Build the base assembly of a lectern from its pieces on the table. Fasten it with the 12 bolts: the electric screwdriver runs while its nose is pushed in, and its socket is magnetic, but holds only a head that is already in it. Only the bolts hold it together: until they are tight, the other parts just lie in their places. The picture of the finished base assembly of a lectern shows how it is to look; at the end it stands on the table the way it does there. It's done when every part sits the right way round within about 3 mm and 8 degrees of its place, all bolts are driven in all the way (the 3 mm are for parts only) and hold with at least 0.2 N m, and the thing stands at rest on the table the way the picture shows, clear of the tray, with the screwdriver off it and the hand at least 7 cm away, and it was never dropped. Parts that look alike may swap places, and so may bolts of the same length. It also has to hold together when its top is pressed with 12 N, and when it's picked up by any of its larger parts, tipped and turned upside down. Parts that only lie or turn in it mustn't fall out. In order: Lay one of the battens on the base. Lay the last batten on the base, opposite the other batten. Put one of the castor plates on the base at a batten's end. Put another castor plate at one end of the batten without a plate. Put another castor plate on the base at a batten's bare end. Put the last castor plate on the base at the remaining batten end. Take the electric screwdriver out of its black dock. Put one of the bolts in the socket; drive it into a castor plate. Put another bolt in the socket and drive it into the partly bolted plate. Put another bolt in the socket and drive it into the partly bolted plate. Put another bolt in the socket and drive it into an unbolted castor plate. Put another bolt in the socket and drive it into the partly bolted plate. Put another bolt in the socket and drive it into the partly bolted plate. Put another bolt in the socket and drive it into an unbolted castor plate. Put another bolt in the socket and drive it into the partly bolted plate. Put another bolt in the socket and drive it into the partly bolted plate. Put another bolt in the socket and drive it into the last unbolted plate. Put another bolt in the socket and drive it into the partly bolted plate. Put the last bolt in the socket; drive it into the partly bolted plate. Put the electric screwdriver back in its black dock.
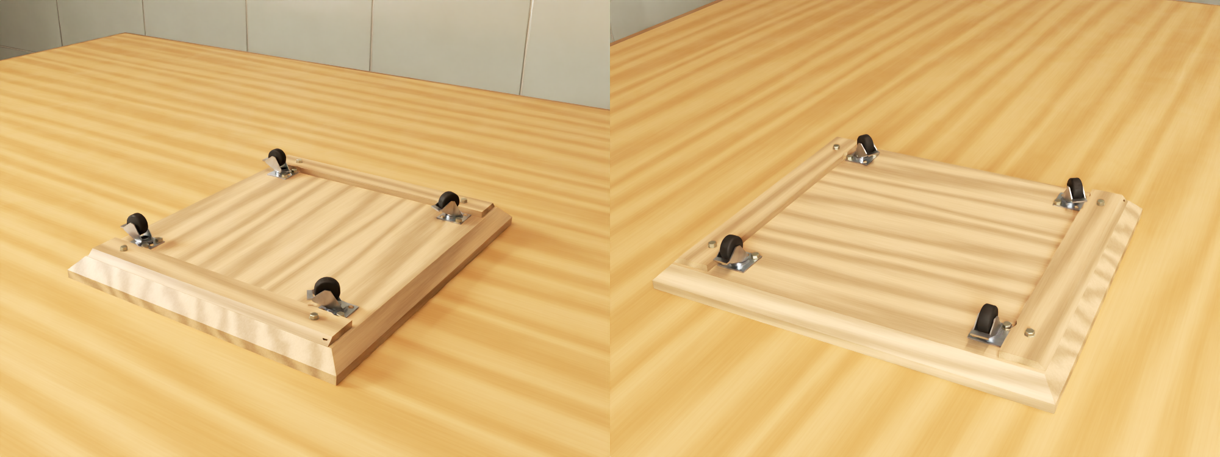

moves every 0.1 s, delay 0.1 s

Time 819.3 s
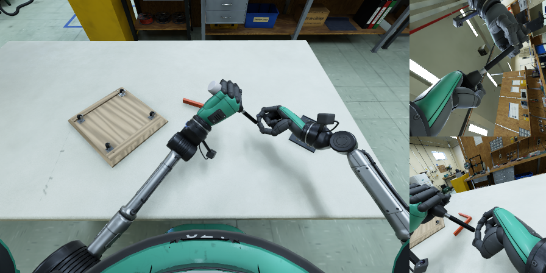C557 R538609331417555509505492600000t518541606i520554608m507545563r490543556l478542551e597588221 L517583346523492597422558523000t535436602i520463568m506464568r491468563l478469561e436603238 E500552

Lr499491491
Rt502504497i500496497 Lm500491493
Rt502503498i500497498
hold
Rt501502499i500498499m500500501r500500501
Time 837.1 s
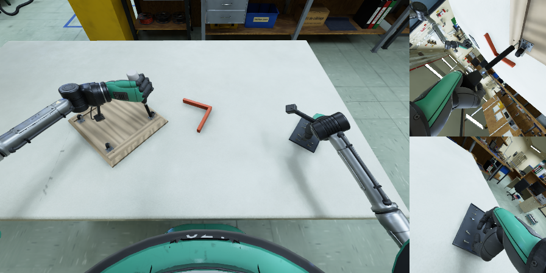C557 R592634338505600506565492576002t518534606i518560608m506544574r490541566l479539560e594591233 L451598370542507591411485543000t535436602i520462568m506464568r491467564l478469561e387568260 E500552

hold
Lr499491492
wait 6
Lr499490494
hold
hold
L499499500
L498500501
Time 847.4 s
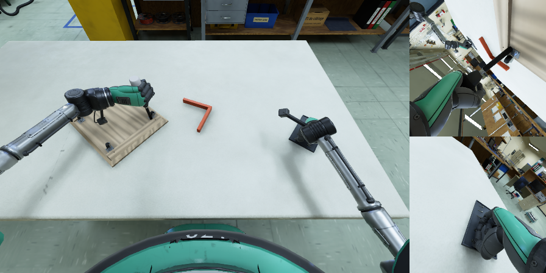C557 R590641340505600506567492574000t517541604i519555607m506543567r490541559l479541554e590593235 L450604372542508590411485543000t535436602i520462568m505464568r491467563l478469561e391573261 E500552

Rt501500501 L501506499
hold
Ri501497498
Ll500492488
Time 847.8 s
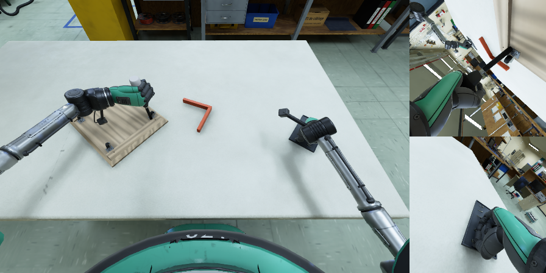C557 R590641340505600506567492574000t518541604i519555607m506544567r490542559l479541554e590593235 L450604372542508590411485543000t535436602i520462568m505464568r491467563l478469561e391573261 E500552

Re455521494
Lm500492493
R499502498499501499500t500501500i500498499 L501501498r498491493
R500498500 L502492498
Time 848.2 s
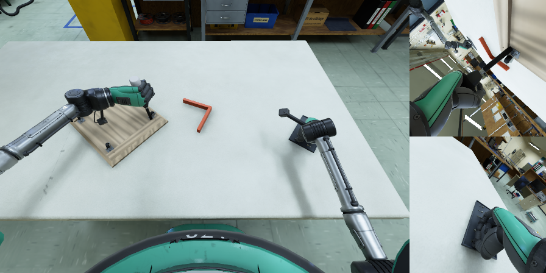C557 R590641340505600506567492574000t518540605i519554606m506544567r490542559l479541554e579599233 L450604371542508590411485543000t535436602i520462568m505464568r491467563l478469561e391573261 E500552

R500495500 L502490497i501492488
R500492500t500502500 L501492498
R500493498t500502500i500498500 L500496499
Rt500503499m500501499r500500499l500500499
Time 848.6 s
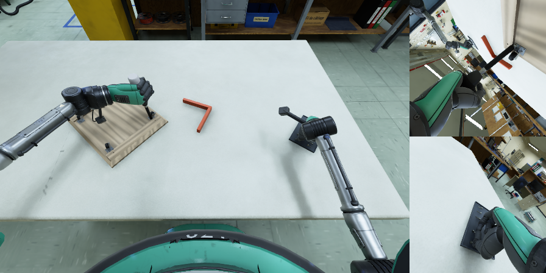C557 R590638339506600506567492573000t518541605i519553606m506544567r490542559l479541554e579599233 L450601371542507590411485543000t535436602i520462568m505464568r490467563l478469561e390572259 E500552

R500501500t501504499i501497499m500501498r500501498l500500498
Rt501505498i501496498m500500497 L500500500r499491492
Rm500500497r499501498l500501498
Ri500495498m500501498
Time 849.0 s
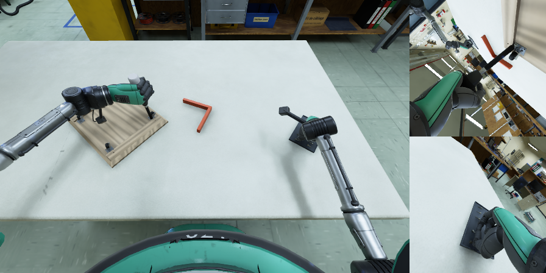C557 R590639339506600506567492573000t518542605i520553607m506544564r490542557l478541552e579599233 L450601371542507590411485543000t535436602i520462568m505464568r491468563l478469561e390572259 E500552

Rr500501499
Rr500501499 Lr499490494
Li500492488
Ri501495497 L499497499
Rt501505497 L499493499
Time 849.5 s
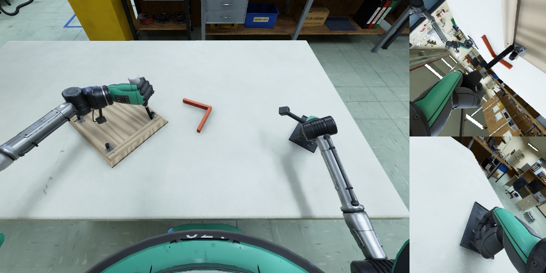C557 R590639339506600506567492573000t518542605i519553607m506545563r490543556l478542551e579599233 L450601370542507590411485543000t535436602i520462568m505464568r491468562l478469561e390572259 E500552

Rm500500499 L499494500m500492492
L500497500r499490495
hold
hold
hold
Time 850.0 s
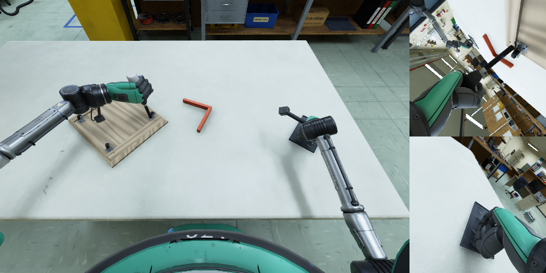C557 R590639339506600506567492573000t518542605i519553607m506545562r490543556l478542551e579599233 L450600371542507591411485543000t535436602i520462568m506464568r491467563l478469561e389571259 E500552

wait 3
L500498499
L500495499
L500492499
L501490499
L501488498r498491493
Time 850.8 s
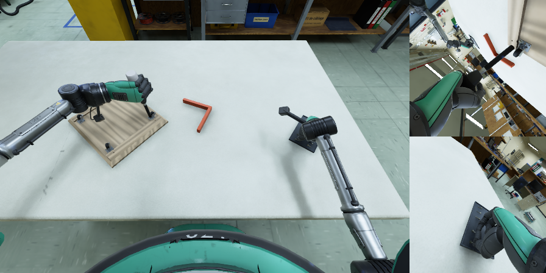C557 R590639339506600506567492573000t518542605i519553607m506545562r490543556l478542551e579599233 L450598370542507591411485542000t535436602i520462568m506464568r491467563l478469561e388570259 E500552

L500487498m500492493
L499488499
L499490500
L500493500
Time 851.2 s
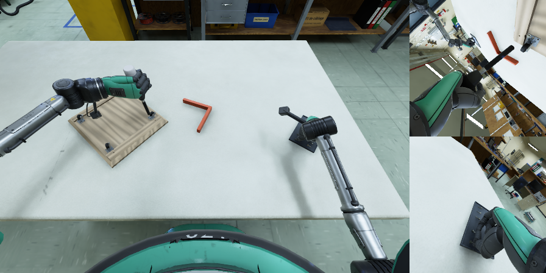C557 R590639339506600506567492573000t518542605i519553607m506545562r490543556l478542551e579599233 L450593370542507591411485543000t535436602i520462568m506464568r490467563l478469561e386568258 E500552

hold
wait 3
Li501492487
R501499500
R503492498t501503498i501497498m500500502r500499501l500499501
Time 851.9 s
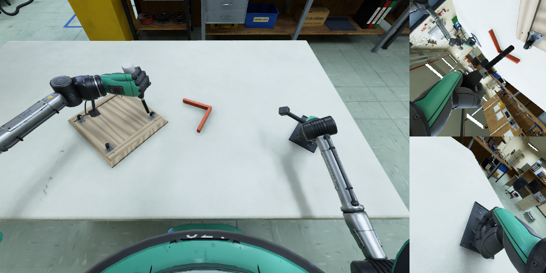C557 R590639339506600506567492573000t518542605i519553607m506545562r490543556l478542551e579599233 L450592370542507591411485543000t535436602i520462568m506464568r490467563l478469561e386568258 E500552

R505484495t500497500i500502500m500499504r500498506l501498503 Lr499491493
R504487495t500493501i499506501m500497508l501497506 Lm499491493
R501495498i499507501m500500508r500499504l501499506
R500499500m500501505r500500502
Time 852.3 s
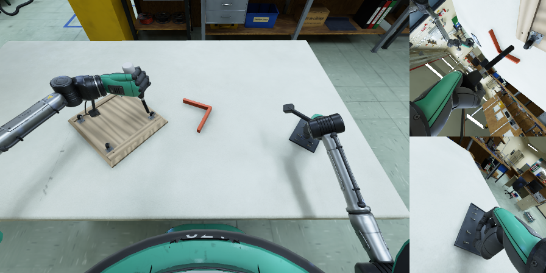C557 R591634338506600506567492573000t518537606i519557608m506543568r490541562l479539556e580598232 L450592370542507590411485543000t535436602i520462567m505464568r491468563l478469561e386568258 E500552

Rm500501505r500500502l500500503
Rm500500502r500500502
Rm500500502r500500502
Rm500500501r500500502 Li500492487
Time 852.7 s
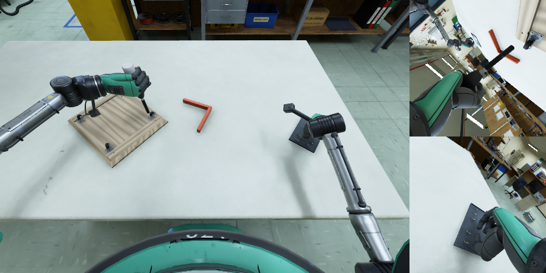C557 R591634338506600506567492573002t518534606i518560608m507544574r490541565l479539560e580598232 L450592370542507590411485543000t535436602i520462567m505464568r491468563l478469561e386568258 E500552

hold
Rr500499501
hold
hold
Lr500491493
Lm500492493
hold
hold
hold
Lr498490494
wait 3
Lr499490495
hold
hold
R500500500500499500500
R500499500500493500500 Ll500492489
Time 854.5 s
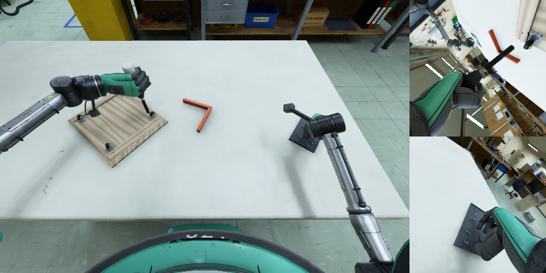C557 R591634338506600506567492574002t518534606i518560608m507544574r490540566l479539560e580598232 L450592370542507590411485543000t535436602i520462567m505464568r491467563l478469561e386568258 E500552

R501499501500487500500
R501499501500485501500
R501498501500486501500
R500498501501491500500
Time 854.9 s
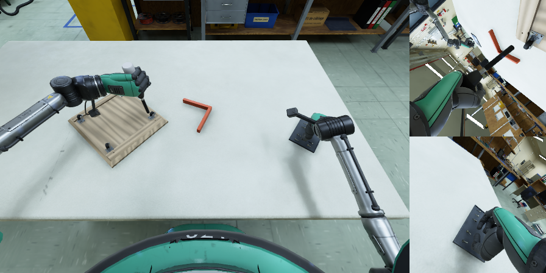C557 R591634339504600506551493586002t518534606i518560608m507544574r490540566l479539560e586596230 L450592370542507590411485543000t535436602i520462568m505464568r491467563l478469561e386568258 E500552

R500499500501496500500
Lr498490493
hold
R500500500
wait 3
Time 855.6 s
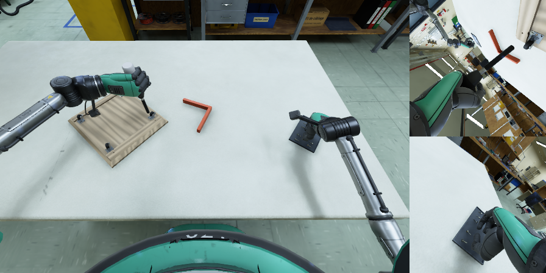C557 R591634339504600507548492587002t518534606i518560608m507544574r490540566l479539560e587595229 L450592370542507590411485543000t535436602i520462567m505464568r491468563l478469561e386568258 E500552

Ll500492488
Lr499491493
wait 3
R499502500499501500500
R498504500498502501500
R497507502498503501500
R496510503498503501500
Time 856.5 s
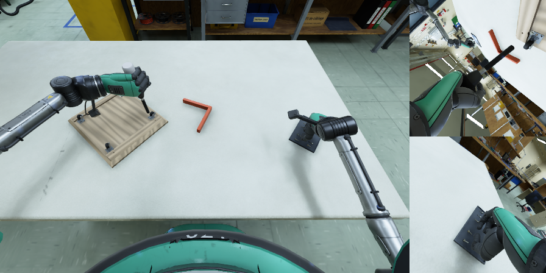C557 R590636339503600505550494586002t518534606i518560608m507544574r490540566l479539560e586596231 L450592370542507591411485543000t535436602i520462567m505464568r491468563l478469561e386568258 E500552

R497510502498502501500 Lm500492492
R498508501499501501500
R499506500
R500504499
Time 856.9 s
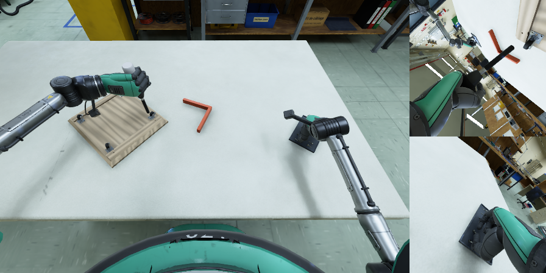C557 R589639340502600503552496585002t518534606i518560608m507544574r490540566l479539560e584597232 L450592370542507591411485543000t535436602i520462567m506464567r491468563l478469561e386568258 E500552

hold
Li501492488
Ll501491488
Lm500491493
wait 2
R500500500
R500501500
R500502500
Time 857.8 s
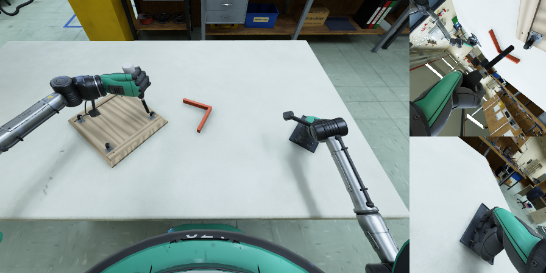C557 R590640340502600503552496585002t518534606i518560608m507544574r490540566l479539560e584597232 L450592370542507590411485543000t535436602i520462567m506464568r491468563l478469561e386568258 E500552

R500502500
R500503500
Ll500492489
hold
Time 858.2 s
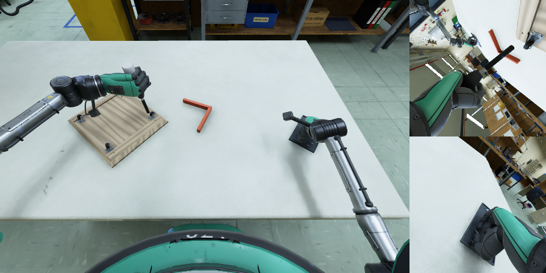C557 R590641340502600503552496585001t517535606i518560608m507544574r490540566l479539560e584597232 L450592370542507591411485543000t535436602i520462567m506464568r491468563l478469561e386568258 E500552

R500503499t500499501 Li500492488
hold
Rt500501500i500497499m500500499l500500499
Rt501503499i501495498m500500497r500500497l500500498 L500499500
R500502499t501505498i501494497l501500497
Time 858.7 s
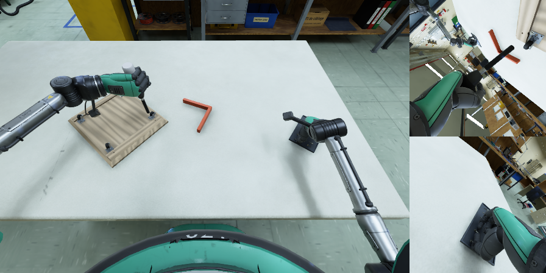C557 R590641340502600503552496585000t517536605i518559607m507544574r490540566l479539559e584597232 L450592370542507590411485543000t535436602i520462567m506464568r491468563l478469561e386568258 E500552

Rt501502499i501497499m500500497r500500497l501501497
Rt500503499i500497499m500500497r500500497
Rm500500497l501501498
R500502500t500501500i500499500m500500497r500500497l500500498 Lr499491493
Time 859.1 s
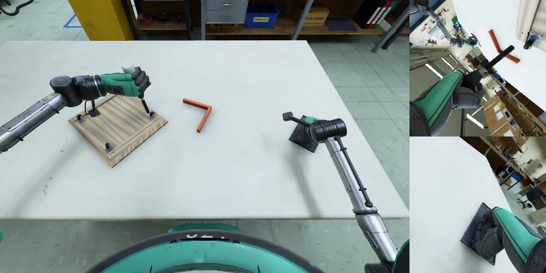C557 R590641340502600503552496585000t518540604i519554606m507544570r490540562l479540556e584597232 L450592370542507590411485543000t535436602i520462567m506464568r491468563l478469561e386568258 E500552

Rt500502500i500497500m500500497l500500498
Rt501503499m500500497r500501497l500500498
Ri501497499m500500497l500501498 Lm499492493
R500503499t501504499i501496499m500500497r500501498l500501498
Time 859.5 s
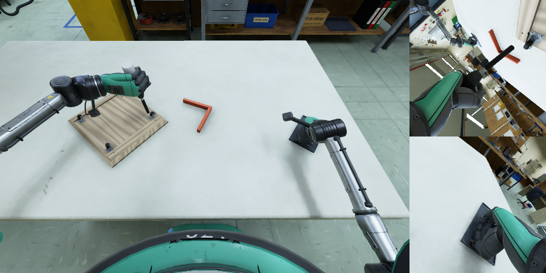C557 R590641340502600504552496585000t518540604i519554606m507544566r490541559l479540553e584597232 L450592370542507591411485543000t535436602i520462567m506464568r491468563l478469561e386568258 E500552

Rt500502500i500499500m500501498r500501499
Rm500500501r500501500l500501500
Rr500501501l500500501
Rm500500503l500500502
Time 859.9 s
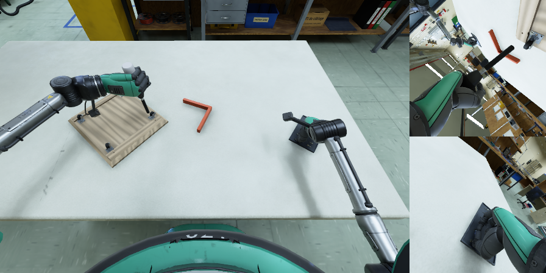C557 R590641340502600504552496585000t518540604i519554606m507544564r490542558l478541552e584597232 L450592370542507591411485543000t535436602i520462568m505464568r491468562l478469561e386568258 E500552

Rr500500501
Lr499490494
hold
Rr500500501e472511501
hold
